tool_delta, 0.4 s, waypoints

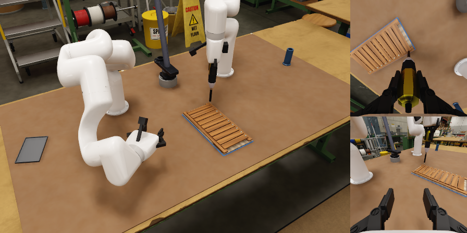R -92 754 826, 33 19 93, 94 0 -33, 60. L 163 672 1155, 0 100 1, -2 -1 100, 33. Camera 900, 0 64 77, 100 1 0

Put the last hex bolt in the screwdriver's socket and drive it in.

R500500501500501500500 L501500506501499498467
